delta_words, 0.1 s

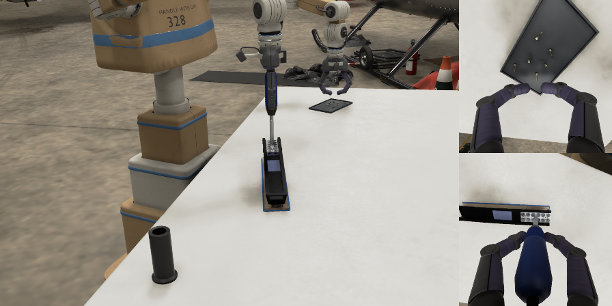R 89 377 1300, -1 100 -1, 4 1 100, 26, tips 0 -22 146, 0 20 146. L 364 528 1864, 0 100 0, -100 0 9, 16, tips 0 16 130, 0 -16 131. Base. Camera 558, -2 37 93, 100 6 0

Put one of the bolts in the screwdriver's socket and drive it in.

R near 1 close 15t500516495i500477490 Lt500500500i500500500
